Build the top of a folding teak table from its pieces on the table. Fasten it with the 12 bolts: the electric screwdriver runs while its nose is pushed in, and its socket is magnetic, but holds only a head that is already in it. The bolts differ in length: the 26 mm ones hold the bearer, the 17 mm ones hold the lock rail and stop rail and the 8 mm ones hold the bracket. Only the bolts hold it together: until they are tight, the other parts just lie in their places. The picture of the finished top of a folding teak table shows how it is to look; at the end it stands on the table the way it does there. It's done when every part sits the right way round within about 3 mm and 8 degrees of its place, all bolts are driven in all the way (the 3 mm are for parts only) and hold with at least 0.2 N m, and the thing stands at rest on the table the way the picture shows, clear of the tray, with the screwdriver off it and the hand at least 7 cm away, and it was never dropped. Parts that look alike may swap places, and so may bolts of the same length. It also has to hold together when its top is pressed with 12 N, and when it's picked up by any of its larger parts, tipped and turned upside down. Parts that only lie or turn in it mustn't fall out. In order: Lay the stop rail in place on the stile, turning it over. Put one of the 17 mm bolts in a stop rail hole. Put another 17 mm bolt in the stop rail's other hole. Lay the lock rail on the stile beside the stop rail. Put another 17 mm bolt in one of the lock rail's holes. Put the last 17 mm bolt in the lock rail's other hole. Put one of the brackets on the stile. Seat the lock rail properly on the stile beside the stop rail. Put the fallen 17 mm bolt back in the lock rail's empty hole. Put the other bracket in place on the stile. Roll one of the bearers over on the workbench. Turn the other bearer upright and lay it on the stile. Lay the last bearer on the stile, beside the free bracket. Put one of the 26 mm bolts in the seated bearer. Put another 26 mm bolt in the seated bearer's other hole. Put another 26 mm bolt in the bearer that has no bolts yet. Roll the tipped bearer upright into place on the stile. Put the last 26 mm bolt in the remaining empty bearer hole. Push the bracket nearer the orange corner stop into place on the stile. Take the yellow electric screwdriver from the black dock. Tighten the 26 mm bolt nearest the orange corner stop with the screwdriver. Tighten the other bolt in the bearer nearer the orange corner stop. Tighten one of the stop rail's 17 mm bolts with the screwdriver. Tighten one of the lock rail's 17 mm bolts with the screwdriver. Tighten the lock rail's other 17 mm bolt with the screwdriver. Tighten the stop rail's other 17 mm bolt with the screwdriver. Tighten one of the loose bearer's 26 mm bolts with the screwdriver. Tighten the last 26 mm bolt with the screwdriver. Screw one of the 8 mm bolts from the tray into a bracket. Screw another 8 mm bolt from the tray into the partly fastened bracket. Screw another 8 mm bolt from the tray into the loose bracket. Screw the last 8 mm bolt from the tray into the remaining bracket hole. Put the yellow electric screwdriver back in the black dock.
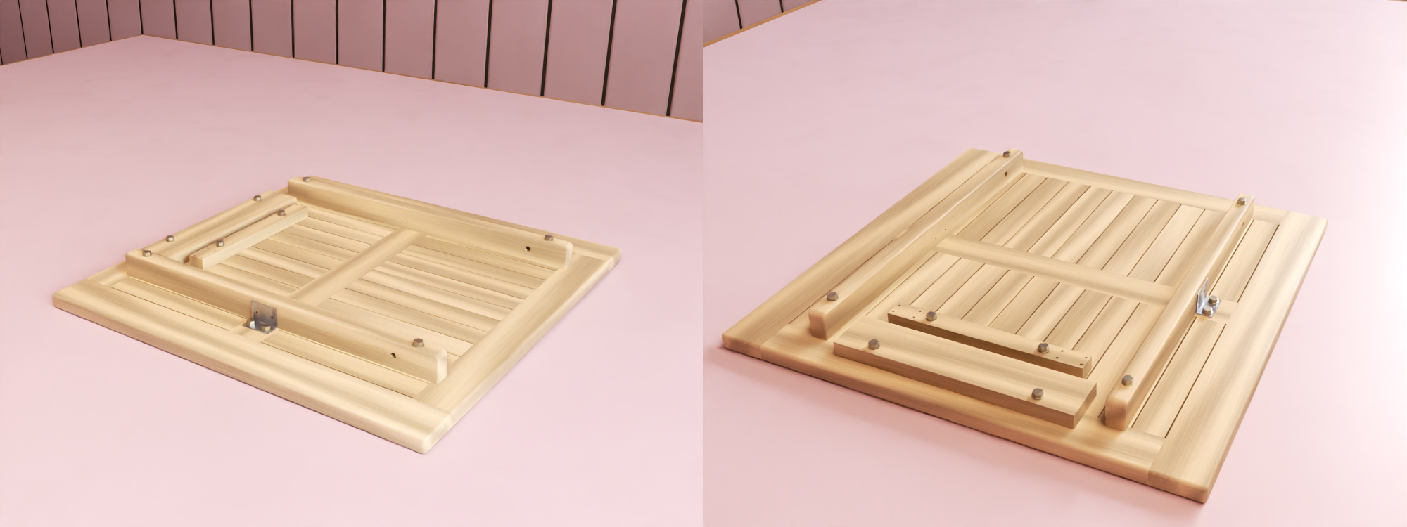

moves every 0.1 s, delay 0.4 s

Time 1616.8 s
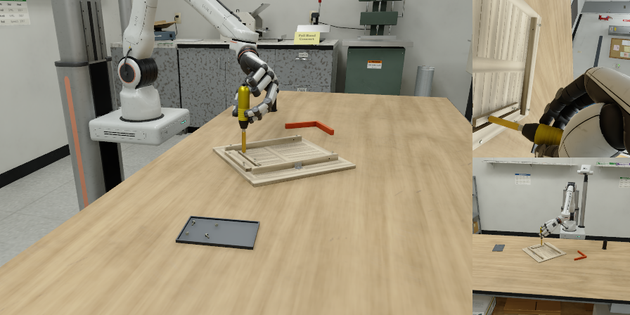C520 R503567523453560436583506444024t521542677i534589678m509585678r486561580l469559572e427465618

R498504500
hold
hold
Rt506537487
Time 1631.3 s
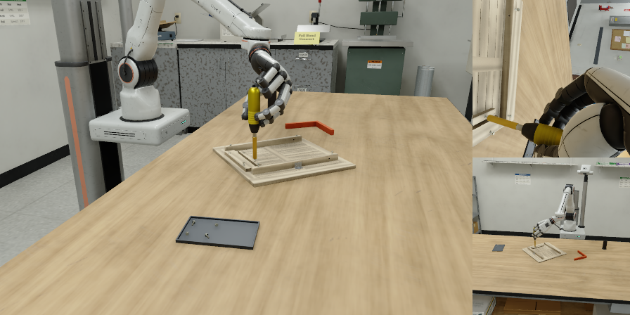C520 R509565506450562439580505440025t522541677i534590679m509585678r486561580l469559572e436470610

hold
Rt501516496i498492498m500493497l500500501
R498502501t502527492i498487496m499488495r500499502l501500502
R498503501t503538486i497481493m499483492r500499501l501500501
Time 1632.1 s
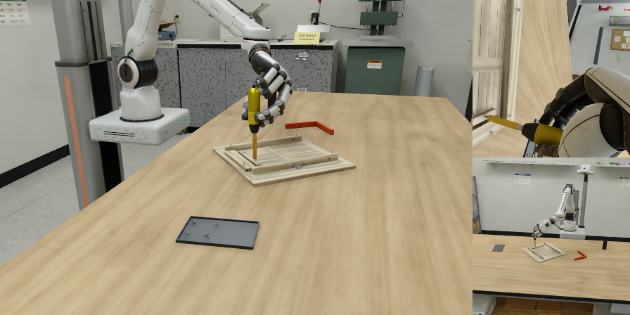C520 R509565506450562439580505440024t521542677i534590678m509585678r486561580l469559573e436470610

R499503501
Rr499501499
hold
R498503500
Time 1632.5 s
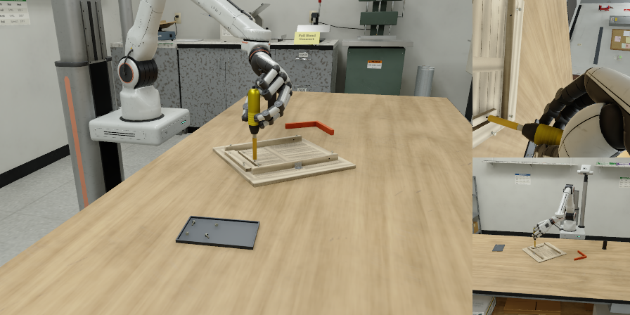C520 R509566506450562439580505440023t521542677i534589678m508584678r486561580l469559573e436470610

hold
R498503501
R499503501
R499504500i497481493
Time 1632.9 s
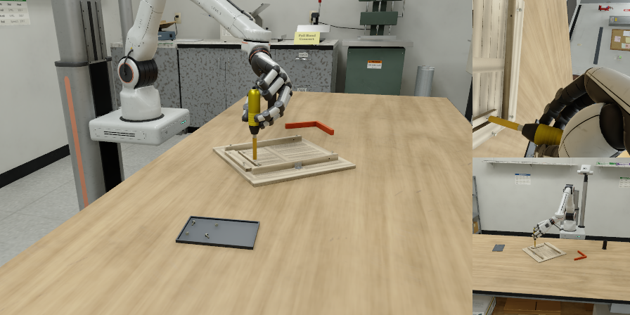C520 R510566506450562439580505440023t521542677i534589678m508584678r485562579l468559572e436470610

hold
hold
R498503501
hold
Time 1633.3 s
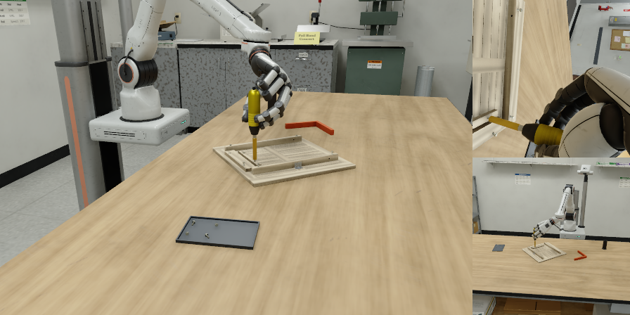C520 R510566506451562439580505440023t521542677i534589678m508584678r485562579l468559572e437470609

Rt505539486
R498504500
hold
hold
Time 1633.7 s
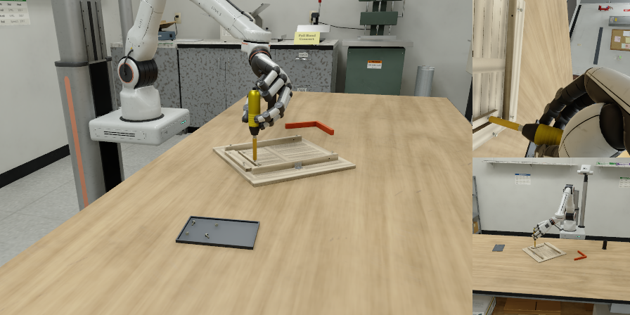C520 R510567506451562439580505440023t521542677i534589678m508584678r485562579l468559572e437470609

hold
hold
hold
hold
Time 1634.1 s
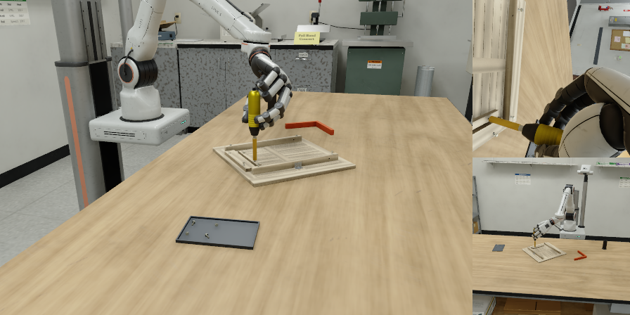C520 R510567506451562439580505440023t521542677i534589678m508584678r485562579l468559572e437470609

hold
R498504501
hold
hold
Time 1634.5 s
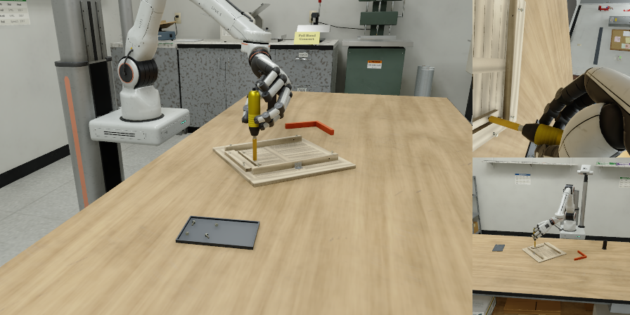C520 R510567506451562439580505440023t521542677i534589678m508584678r485562579l468559572e437470609

hold
R498504500
Rt506539486
hold
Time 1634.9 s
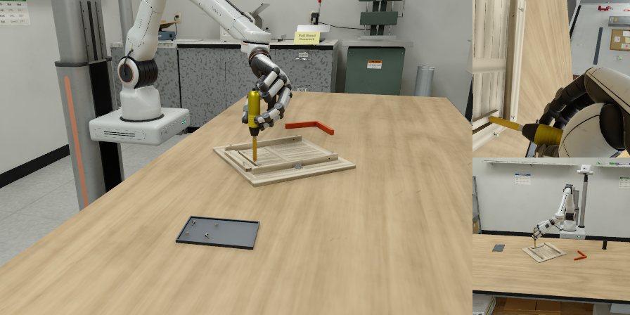C520 R510567506451562439580504440023t521542677i534589678m508584678r485562579l468559572e437470609

hold
R499504501
hold
hold
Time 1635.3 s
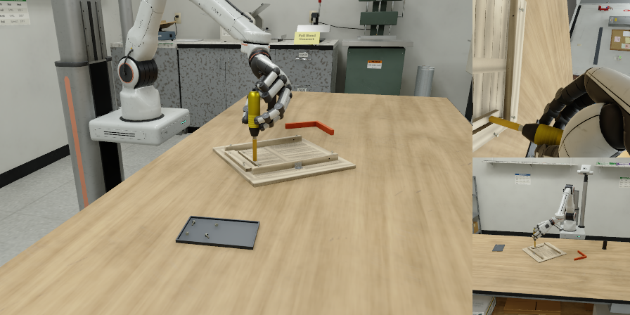C520 R510567506451562439580504440023t521542677i534589678m508584678r485562579l468559572e437470609

hold
hold
hold
hold
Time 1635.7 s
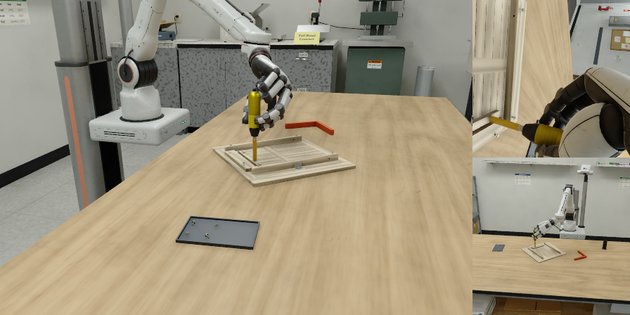C520 R510568506450562439580505440023t521542677i534589678m508584678r485562579l468559572e437470609

hold
R498504500
hold
hold
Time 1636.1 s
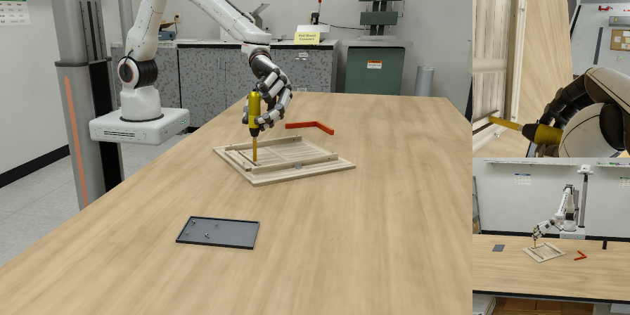C520 R510568506450561439580505440023t521542677i534589678m508584678r485562579l468559572e437470609

R498504501
hold
hold
R497504500t509540485i497483495m500485494
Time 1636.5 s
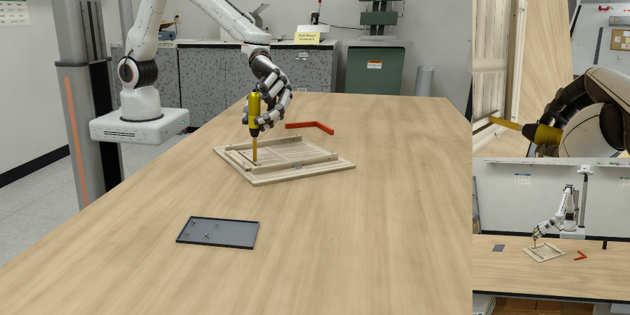C520 R510568506450562439580505440023t521542677i534589678m508584678r485562579l468559572e437470609

hold
Ri497482494
R498504501
hold
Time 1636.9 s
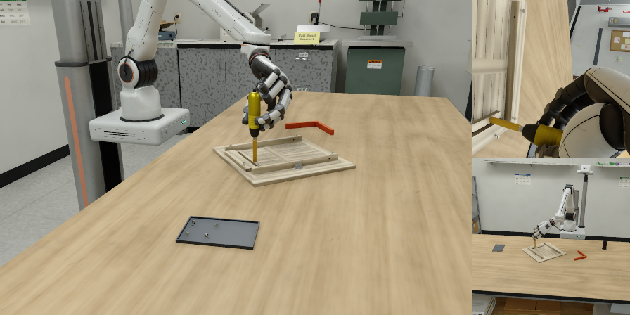C520 R510568506451562438580504440023t520541677i534588678m508583677r485562579l468559572e437470609

Ri496481494
hold
hold
hold
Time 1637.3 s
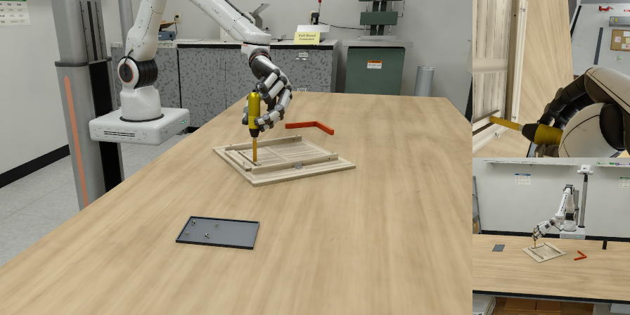C520 R510568506451562439580505440023t521542677i534589678m509584678r485562579l468559572e437470609

hold
hold
hold
Rm499484492
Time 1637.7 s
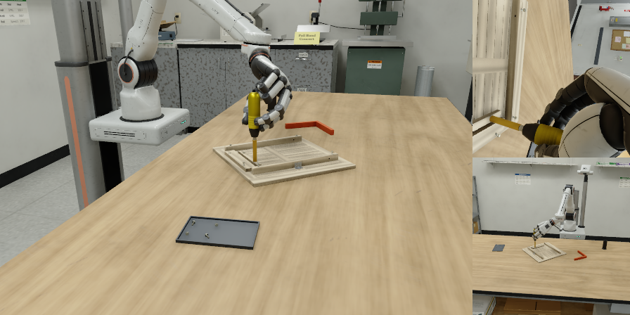C520 R510568506450562439580505440023t521542677i533589678m509584678r485562579l468559572e437470609

hold
hold
hold
hold
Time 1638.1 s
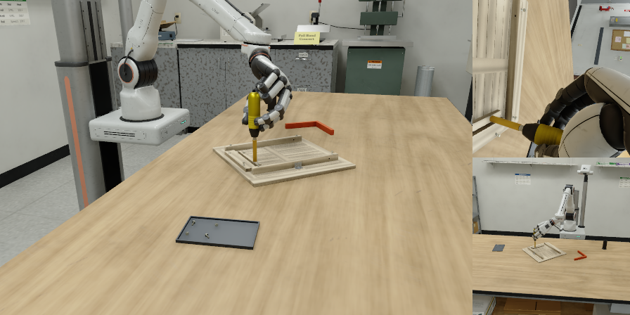C520 R510568506450562439580505440023t521542677i533589678m509584678r485562579l468559572e437470609

Rt506536487i498482494m500486493
R498502500t506530490i499485495m500489495l501501500
R498500500500500499500t505525492i499488496m500491496
R494500501500500495500t505522494i498489497m500492497
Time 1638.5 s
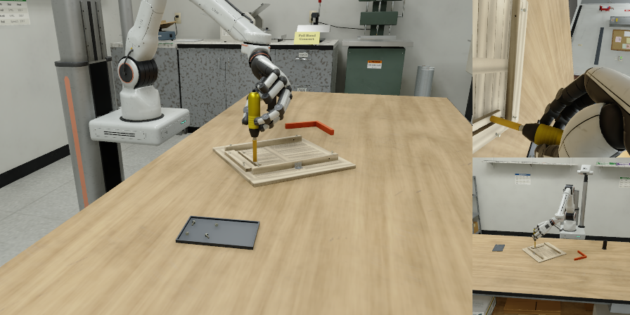C520 R510568506450562439580505440023t521542677i533589678m508583678r485562579l468559572e437470609

R488501501499500491500t504520494i498490497m500494497
R484501502499500487500t504519495i498491498
R482502502499501486500t504517496i499492498m500495498
R481503502499501485500
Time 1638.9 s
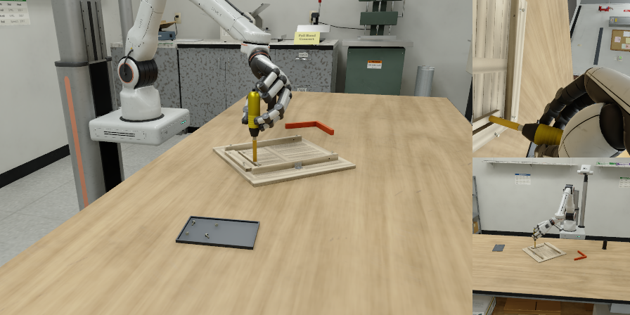C520 R509568506451562439580504440024t521541677i534589678m508584678r485562579l469560572e437470609

R481504502499500485500t504516496i499492498
R483504502499500487500m500495498
R487505502499500490500t503515496
R493502501499500494500i499492498
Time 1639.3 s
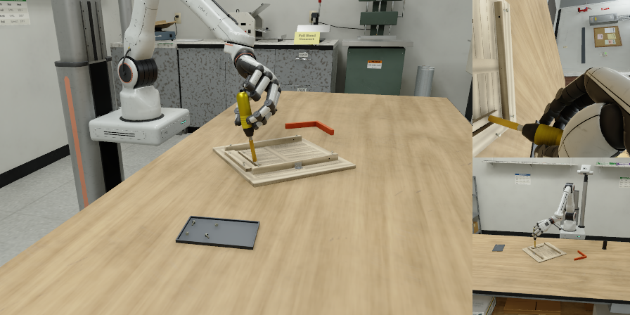C520 R504568507463569437579488440025t521541677i533589678m508584678r485562579l469560572e429467612

R496499500500501498500m500496498
R498496500i499493498
R499493500
R501488500500500503500t501514497
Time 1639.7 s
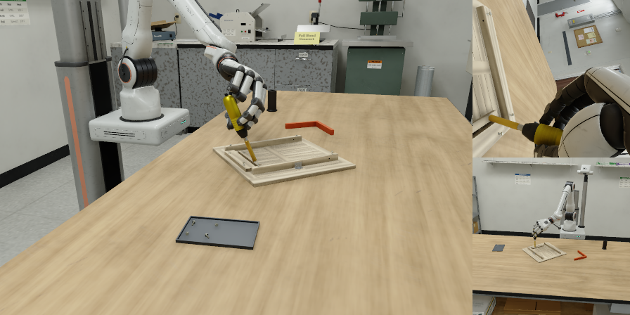C520 R498569507477573436576472441025t522541677i534590678m508584678r485562579l469560572e422464616

R505486500501500507500
R510485499501500510500t500514497
R512486499501500510500
R508491500501500507500
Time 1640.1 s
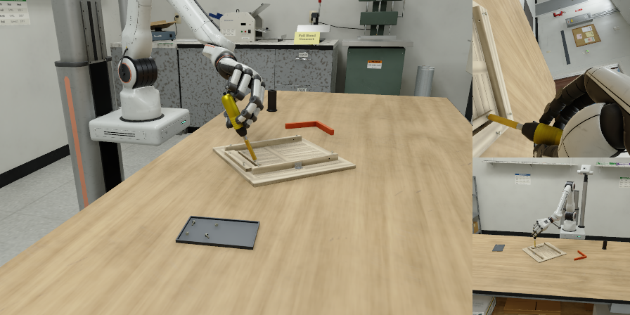C520 R498568507477573436575472441025t523541677i534590679m508584678r485562579l469560572e420464617

hold
hold
R499498501t500514497
hold
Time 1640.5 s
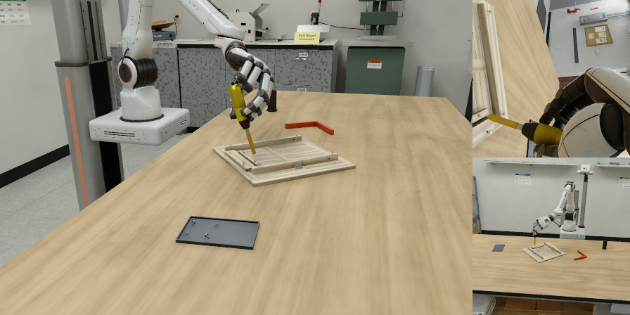C520 R502562507466570437579484440025t523541677i534590679m508584678r485562579l469560572e422465616

hold
Rt500514496
hold
Rt499514496
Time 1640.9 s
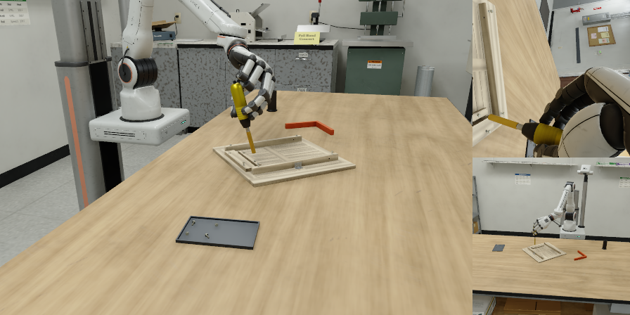C520 R502561507466570437579485440025t523541677i534590679m508584678r485562579l469560572e423465616

hold
hold
R499499500
R501500493501501506500
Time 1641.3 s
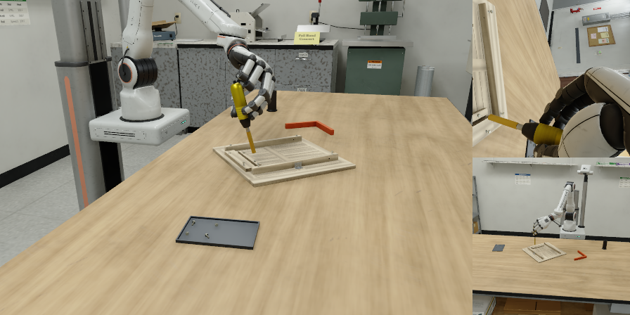C520 R502561507466570437579485440025t522541677i534590679m508585678r485562579l469560572e423465616

R503500485502502513500
R505501481502502516500
R504501482502502515500
R502500489501501509500
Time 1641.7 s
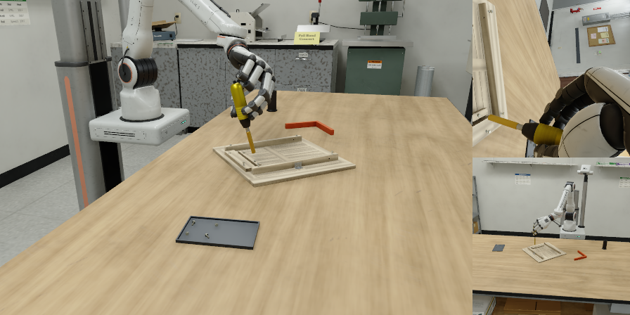C520 R501562506465570437579486440025t522541677i534590678m508585678r485562579l469560572e423465616

R500498497500500503500
R499497501
hold
Rt499514497
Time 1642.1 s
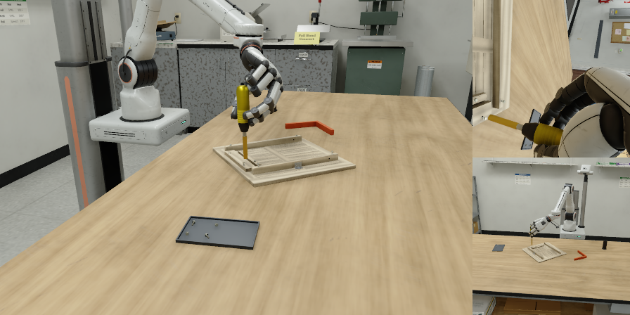C520 R502562499448562442578506437025t522541677i534590678m508585678r485562579l469560572e432469609

hold
hold
hold
hold
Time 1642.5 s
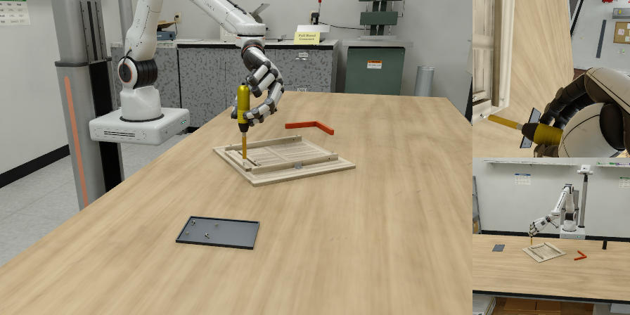C520 R502562498447562441578506437025t522541677i534590678m508585678r485562579l469560572e434469608

hold
Rt499514496
hold
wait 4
R499499501500501500500t500513497m500495498
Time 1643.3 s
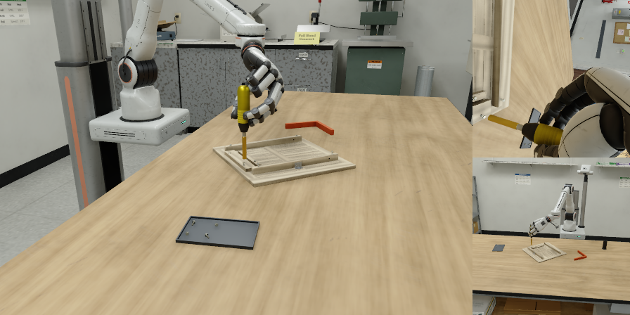C520 R502562498448562441578506437025t522541677i534590678m508585678r485562579l469560572e434469608

R499502501500502501500
R499505501501504501500
hold
hold
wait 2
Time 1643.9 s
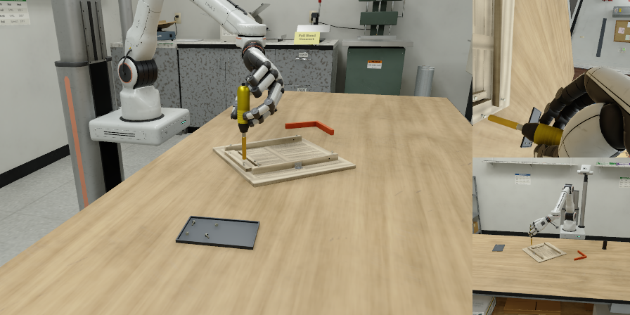C520 R502563498446561442577507436025t522541677i534590678m508585678r485562579l469560572e434470608

R500499500
hold
hold
hold
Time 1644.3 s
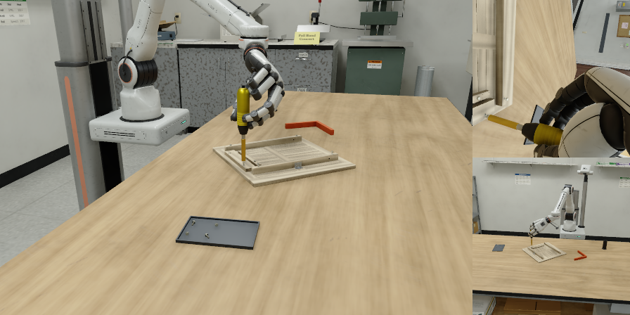C520 R502564499445562444575508434025t522541677i534590678m509585678r485562579l469560572e436470607

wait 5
R499499501
R499500501
R499501501
R499501500
R500500500
R500500500
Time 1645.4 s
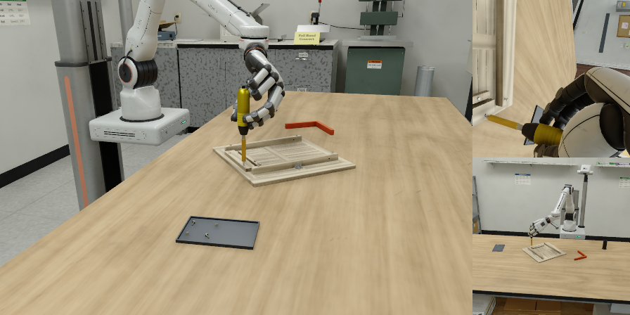C520 R502564498445562444575508434025t522541677i534590678m509585678r485562579l469560572e436470607

R500501501
hold
R499501501
hold
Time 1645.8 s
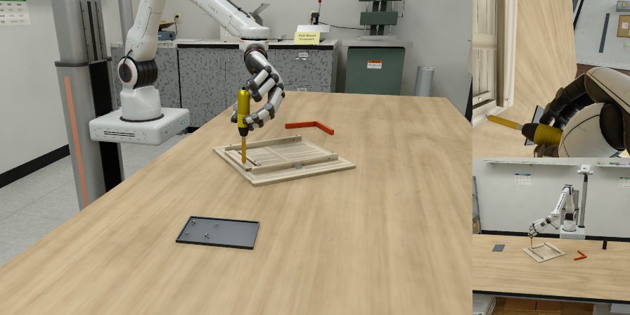C520 R502565498445562444575508434025t522541677i534590678m509584678r485562579l469560572e436471607

hold
hold
hold
hold
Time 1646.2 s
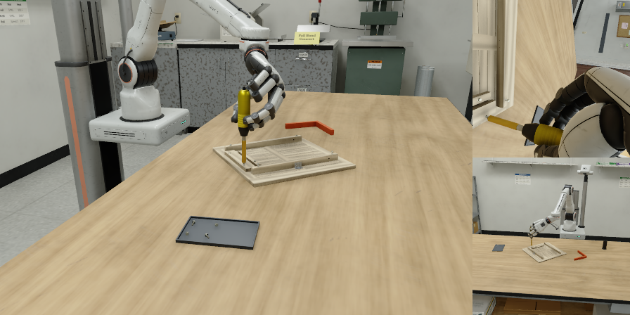C520 R502565498445561444575507434025t521541677i534590678m509584678r485562579l469560572e437471607

R499502500t502522494i498489497m500491496r500499502l501499501
R499503500t503534489i498483495m499485493l501499502
R499503501t504539486i497480494m499483492r500499501l501499501
hold
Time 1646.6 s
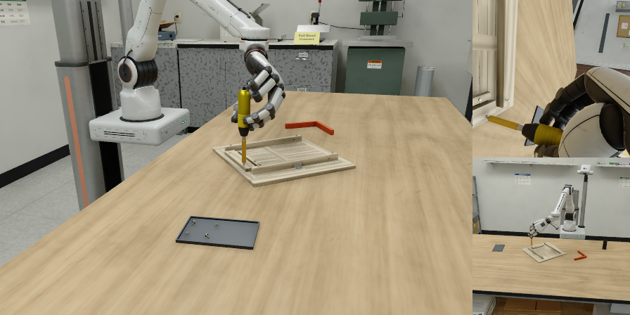C520 R502565498445561444575507434025t521541677i534590678m509584678r485562579l469560572e437471607

R498503501r500500499l500500499
R498503501
R499503501
R499503501
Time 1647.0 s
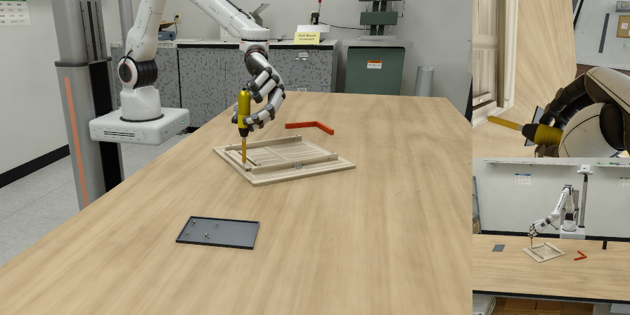C520 R503565498445561444575507434023t521542677i534589678m508583678r485561580l469559573e437471606

Rl501501500
R498504501
hold
hold
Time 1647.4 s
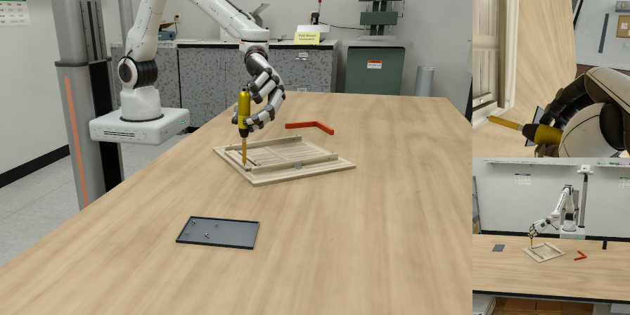C520 R503566498445561444575507434023t521542677i533589678m508583678r485561580l468559573e437471606

hold
R498504501
hold
hold
